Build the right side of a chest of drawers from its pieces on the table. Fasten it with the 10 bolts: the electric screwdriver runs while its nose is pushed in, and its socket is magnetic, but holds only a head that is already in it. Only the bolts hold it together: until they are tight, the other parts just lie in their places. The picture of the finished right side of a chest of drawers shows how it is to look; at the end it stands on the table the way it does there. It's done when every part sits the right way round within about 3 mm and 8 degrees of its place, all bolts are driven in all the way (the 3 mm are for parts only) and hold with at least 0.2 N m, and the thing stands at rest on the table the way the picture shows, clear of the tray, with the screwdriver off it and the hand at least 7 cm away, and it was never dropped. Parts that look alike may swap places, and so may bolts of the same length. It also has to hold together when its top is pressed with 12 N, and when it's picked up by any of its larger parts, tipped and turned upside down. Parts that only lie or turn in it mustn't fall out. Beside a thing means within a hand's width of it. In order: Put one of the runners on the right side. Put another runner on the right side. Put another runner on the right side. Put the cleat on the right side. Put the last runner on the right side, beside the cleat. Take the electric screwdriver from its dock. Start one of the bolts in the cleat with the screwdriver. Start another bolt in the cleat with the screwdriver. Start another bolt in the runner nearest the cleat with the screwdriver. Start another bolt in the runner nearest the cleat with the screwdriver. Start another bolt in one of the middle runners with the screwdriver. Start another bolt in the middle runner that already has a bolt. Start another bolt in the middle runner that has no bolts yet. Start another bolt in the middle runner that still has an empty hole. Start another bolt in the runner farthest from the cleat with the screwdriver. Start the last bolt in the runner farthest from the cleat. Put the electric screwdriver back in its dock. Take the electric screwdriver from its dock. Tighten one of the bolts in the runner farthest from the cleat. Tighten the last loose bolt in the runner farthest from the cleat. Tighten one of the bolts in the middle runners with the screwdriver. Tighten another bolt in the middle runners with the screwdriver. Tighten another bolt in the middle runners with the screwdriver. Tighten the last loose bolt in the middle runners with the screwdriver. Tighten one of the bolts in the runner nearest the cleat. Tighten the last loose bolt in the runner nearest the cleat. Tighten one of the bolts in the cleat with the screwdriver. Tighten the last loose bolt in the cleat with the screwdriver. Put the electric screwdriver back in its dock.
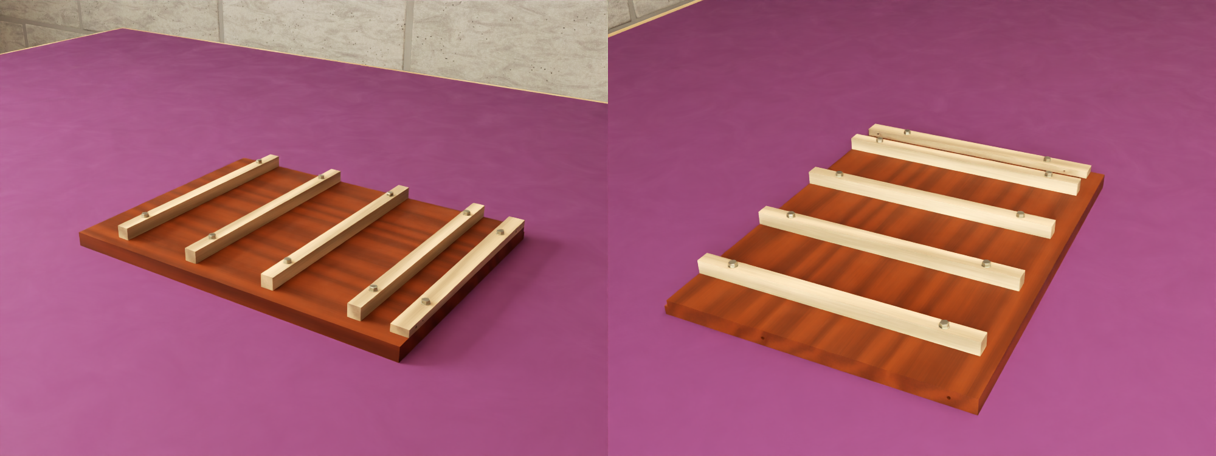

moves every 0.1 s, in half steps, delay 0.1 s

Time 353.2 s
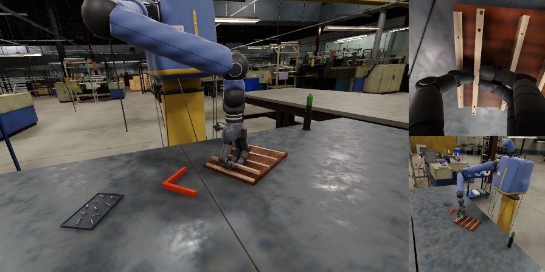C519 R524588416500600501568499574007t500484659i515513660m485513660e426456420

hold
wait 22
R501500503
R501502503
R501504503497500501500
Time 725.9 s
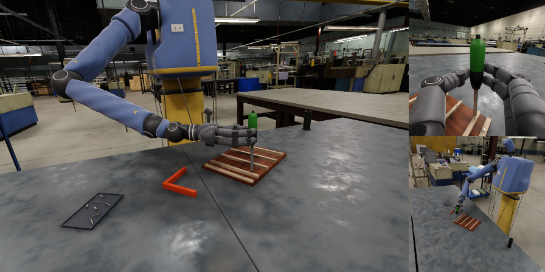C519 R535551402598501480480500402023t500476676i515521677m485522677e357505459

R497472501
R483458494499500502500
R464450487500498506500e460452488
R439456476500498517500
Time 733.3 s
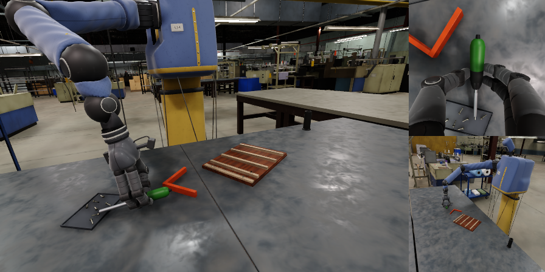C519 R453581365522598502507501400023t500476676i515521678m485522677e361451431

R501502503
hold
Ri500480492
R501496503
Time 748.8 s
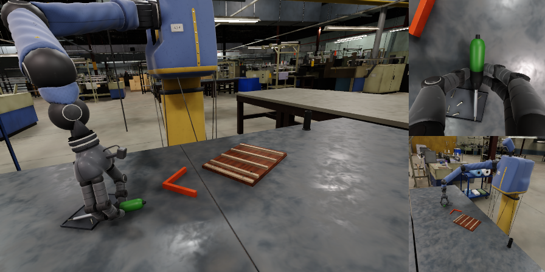C519 R437583357522598500495501400023t500476676i515521678m485522677e355452433

hold
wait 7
R499496502
hold
hold
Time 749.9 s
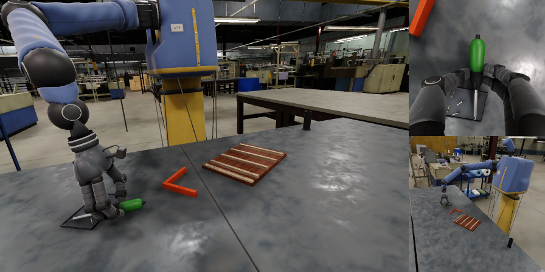C519 R437583356522598500495501400023t500476676i515521678m485522677e355452433

hold
hold
hold
hold
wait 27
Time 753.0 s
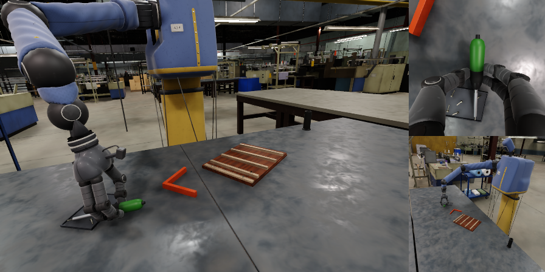C519 R436583356522598500495501400023t500476676i515521678m485522677e355452433

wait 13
R503492503
R505482504
R511468504e504486495
R521450507
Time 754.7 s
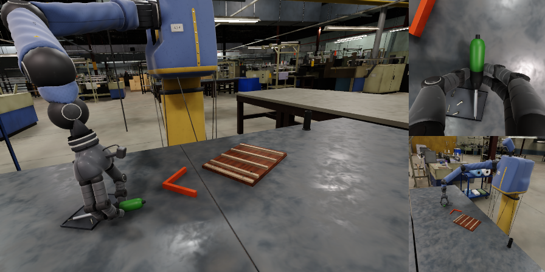C519 R437581356522598500495501400023t500476676i515521678m485522677e355450433

R532436518499502496500
R540426531498504489500
R543426545497504480500e446486527
R546428555496504471500
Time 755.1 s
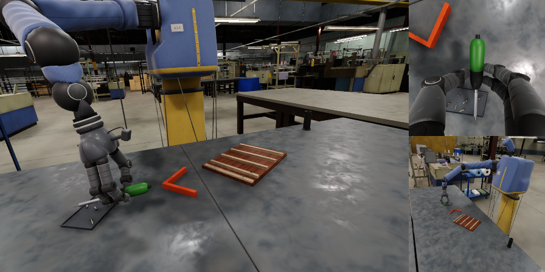C519 R444569361527596498493500400023t500476676i515521678m485522677e347446436

R545434557495504466500
R545442559496504464500
R547448558495504462500
R548454560495504462500e436516553
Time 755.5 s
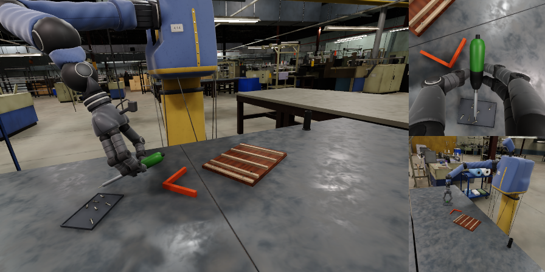C519 R454556372548588494490498400023t500476676i515521678m485522677e332447447

R550456561495504462500
R550456561495504462500
R550460563497504461500
R550464563497504461500
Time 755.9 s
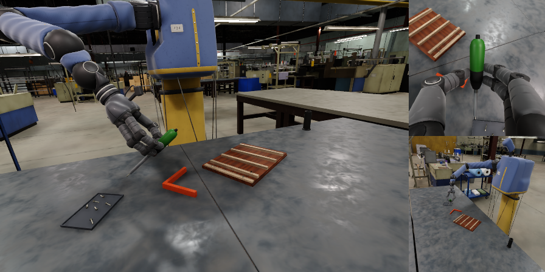C519 R463548383566575489487497401023t500476676i515521678m485522677e324449454

R552468563495504460500e468528542
R550474563495504462500
R550476561495502462500
R550480561495502462500
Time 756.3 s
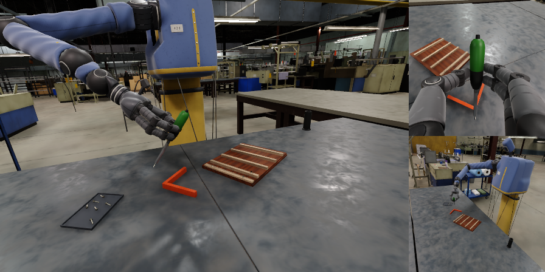C519 R474541395582555485483499401023t500476676i515521678m485522677e317454463

R552484561495504460500
R554490562495504460500
R556496563495502462500e514562516
R557500565497502463500
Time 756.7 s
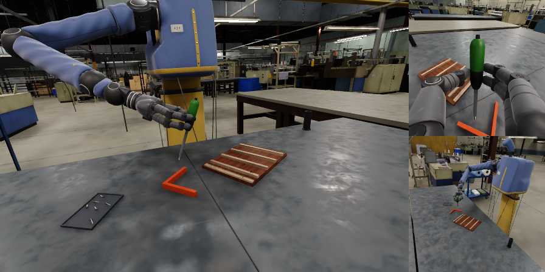C519 R487537409594528482481501402023t500476676i515521678m485522677e317468469

R559504566496502464500
R560512569496502469500
R554518562498502476500e537572509
R545528552499502485500
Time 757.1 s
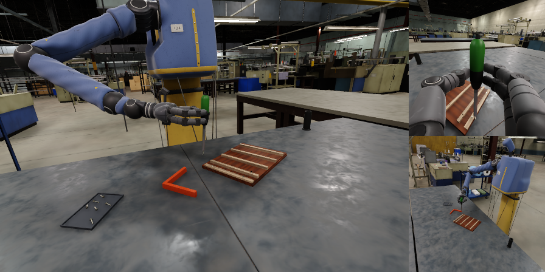C519 R499538422598506481481503402023t500476676i515521678m485522677e323483471

R533532538
R522536523
R510530512
R504522506
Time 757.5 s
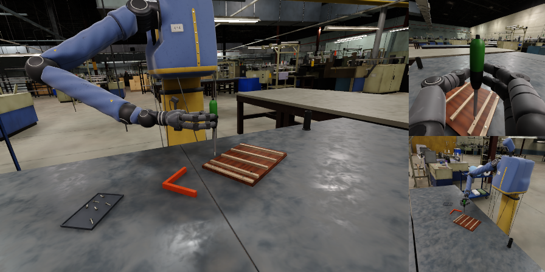C519 R505546428598502480480504402023t500476676i515521678m485522677e328491472

R501512503
hold
hold
hold
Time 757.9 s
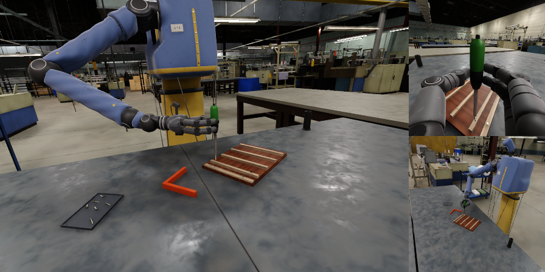C519 R505548429598502480480503402023t500476676i515521678m485522677e328492472

R501496503
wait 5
Rm500482493
hold
hold
hold
hold
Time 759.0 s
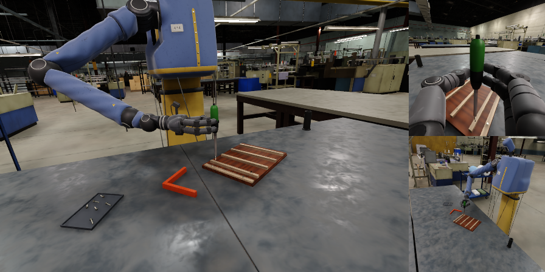C519 R505548429598502480480503402023t500476676i515521678m485522677e328492472

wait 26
R501498503
R501500503
R501502503
R501504503
hold
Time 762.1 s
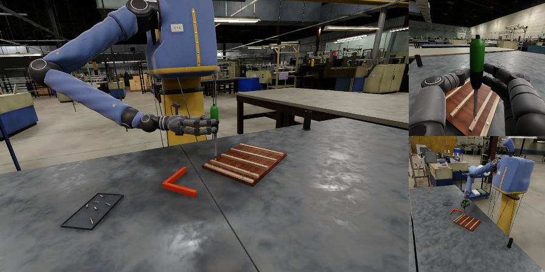C519 R505549429598502480480503402023t500476676i515521678m485522677e329492472

R501500503
hold
hold
hold
hold
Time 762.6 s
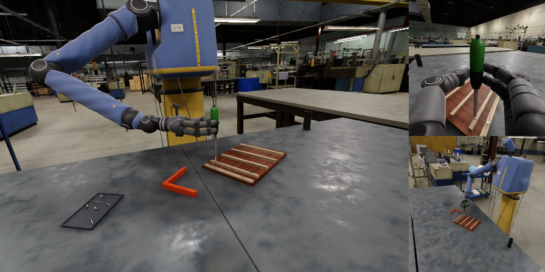C519 R505550429598502480480503402023t500476676i515521678m485522677e329492472

hold
hold
hold
hold
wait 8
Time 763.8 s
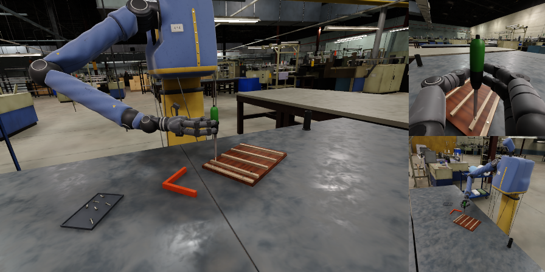C519 R505550429598502480480503402023t500476676i515521678m485522677e329492472

Rt500524490
hold
hold
hold
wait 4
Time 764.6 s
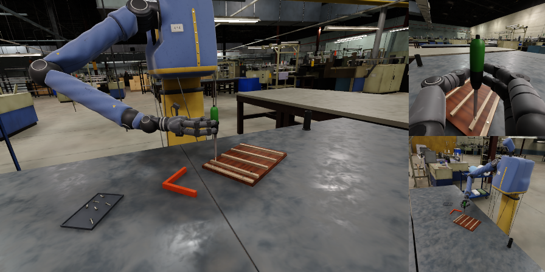C519 R505550429598502480480503402023t500476676i515521678m485522677e329492472

hold
hold
hold
hold
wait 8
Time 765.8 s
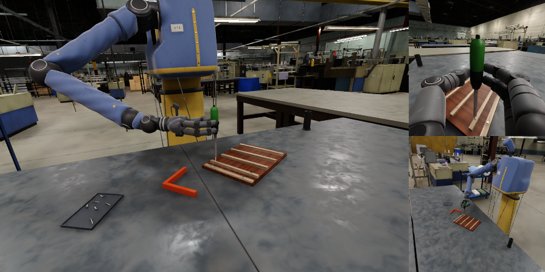C519 R505550429598502480480503402023t500476676i515521678m485522677e329492472

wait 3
R502498501
R503504499
R503506499
hold
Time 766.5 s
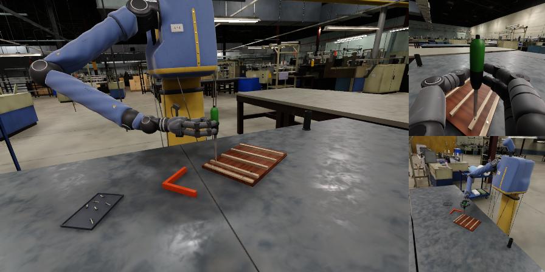C519 R505551428598502480480503402023t500476676i515521678m485522677e329493472

R502496505
R502496505e501496496
hold
hold
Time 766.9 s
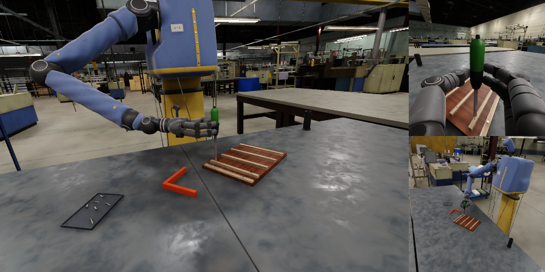C519 R505551428598502480480503402023t500476676i515521678m485522677e329493472

hold
hold
hold
hold
hold
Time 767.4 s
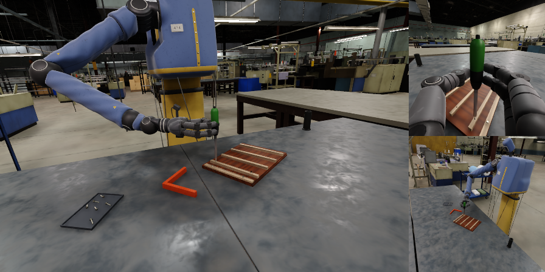C519 R505551428598502480480503402023t500476676i515521678m485522677e329492472

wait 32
R501498503
R499502502
R499506502
R501506503
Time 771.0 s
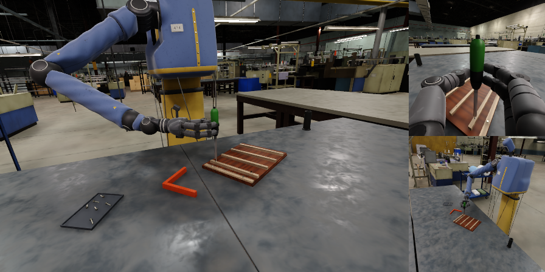C519 R505552428598502480480503402023t500476676i515521678m485522677e330493472

R503504503
R501502503
hold
hold
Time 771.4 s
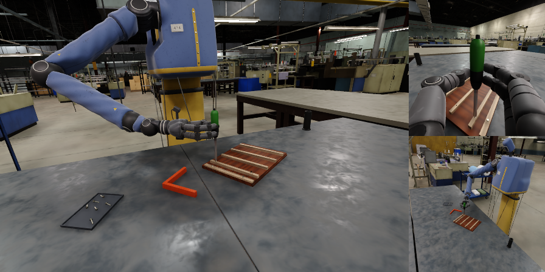C519 R505553428598502480480503402023t500476676i515521678m485522677e330493472

R501498503
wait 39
R501502503
R501506503
R501508503
hold
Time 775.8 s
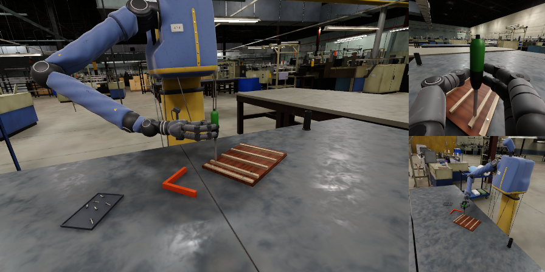C519 R505554428598501480480503402023t500476676i515521678m485522677e330494472

R499504504
R499504504
hold
R501506504
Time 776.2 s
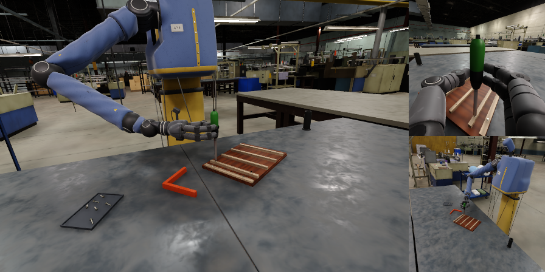C519 R505554428598501480480503402023t500476676i515521678m485522677e330494472

hold
hold
hold
hold
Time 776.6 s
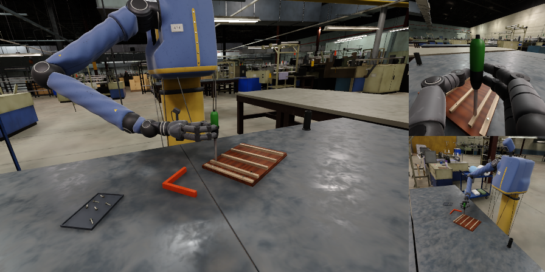C519 R505554428598501480480503402023t500476676i515521678m485522677e330494472

hold
hold
hold
hold
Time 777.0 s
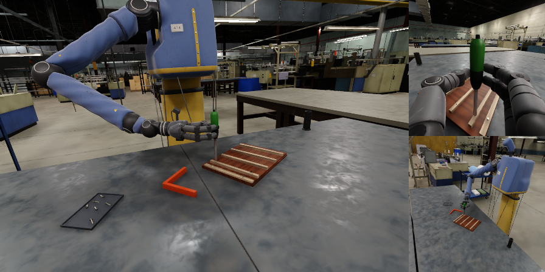C519 R505554428598501480480503402023t500476676i515521678m485522677e330494472

hold
hold
hold
hold
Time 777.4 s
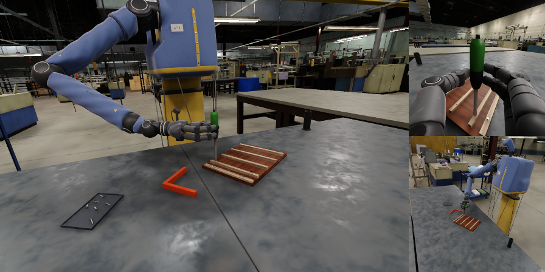C519 R505554428598501480480503402023t500476676i515521678m485522677e330494472

hold
hold
hold
hold
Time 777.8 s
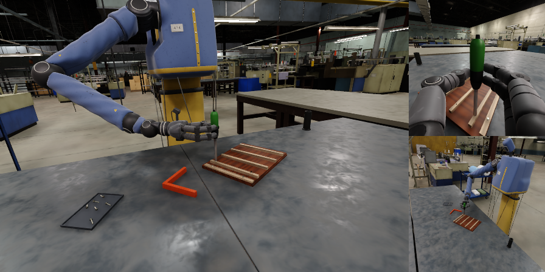C519 R505554428598501480480503402023t500476676i515521678m485522677e330494472

hold
hold
hold
hold
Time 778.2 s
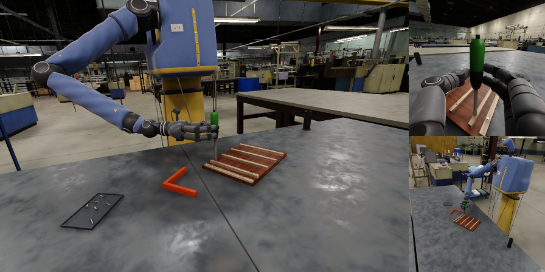C519 R505554428598501480480503402023t500476676i515521678m485522677e330494472

hold
hold
hold
hold
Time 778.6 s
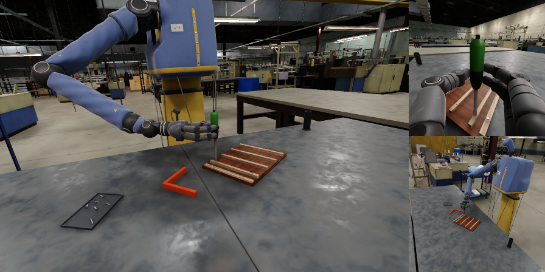C519 R505554428598501480480503402023t500476676i515521678m485522677e330494472

hold
hold
hold
hold
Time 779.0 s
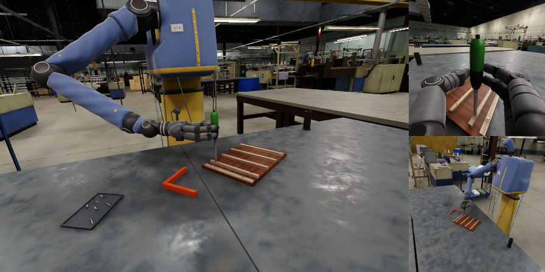C519 R505554428598501480480503402023t500476676i515521678m485522677e330494472

hold
Rm500483494
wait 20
R499496502
R499488502
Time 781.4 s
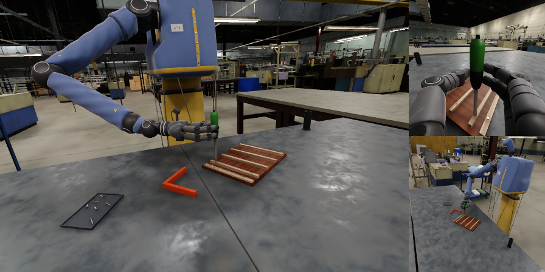C519 R505554428598501480480503402023t500476676i515521678m485522677e330494472

R501484503
R502482501
R501484503
hold
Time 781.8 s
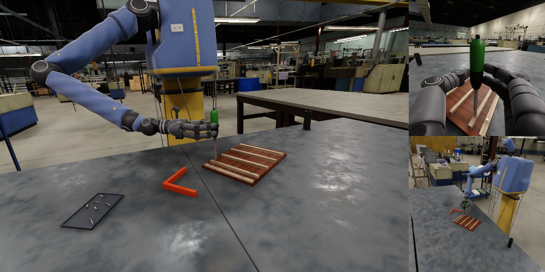C519 R504552428598502480480504402023t500476676i515521678m485522677e329493472

hold
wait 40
R501494503
R501490503
R501482503
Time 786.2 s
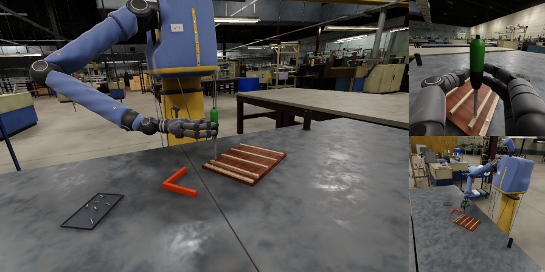C519 R504551428598502480480503402023t500476676i515521678m485522677e329493472

R499476502
R485464499497500503500e478468496
R465456496491500507500
R449462494481498518500
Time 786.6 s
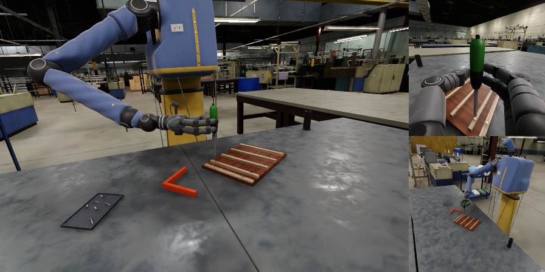C519 R503547428598502480480503402023t500476676i515521678m485522677e327490472

R441480493472496530500
R445492493467494537500
R453502496467492539500
R459506496467490539500e472434494
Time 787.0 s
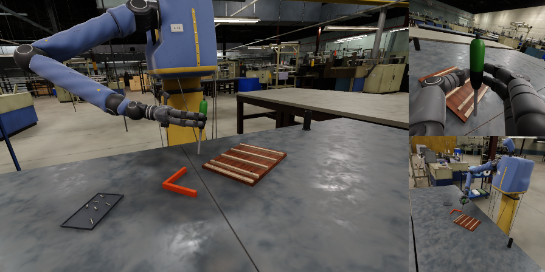C519 R492543426597517480483482403023t500476676i515521678m485522677e317475473

R460508494467488539500
R462512495469484538500
R461518496471484538500
R463518497471482538500
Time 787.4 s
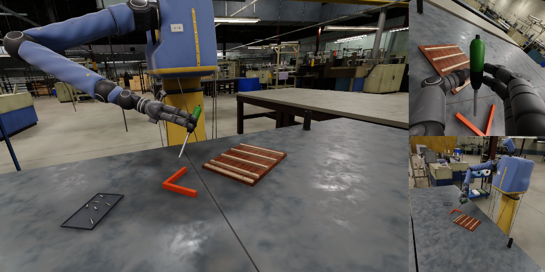C519 R482547424590540481502454411023t500476676i515521678m485522677e312462472

R463516497471480538500
R462516495474478537500
R463518495476476538500e502466482
R463518495476474538500
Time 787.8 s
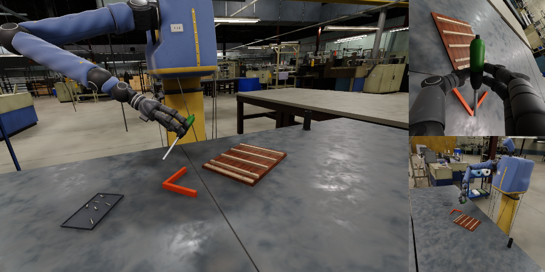C519 R474551424581557483524442422023t500476676i515521678m485522677e311457471

R466514494476472538500
R465514496478470537500
R468514495480470537500
R468516495482468538500
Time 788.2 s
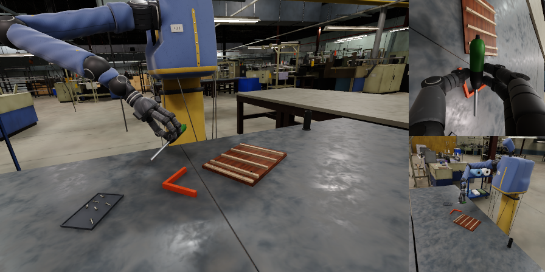C519 R465556422565575486557440443023t500476676i515521678m485522677e313451465

R468516495485468537500
R468518495487466536500e534482459
R468518495487464536500
R469516493487464536500
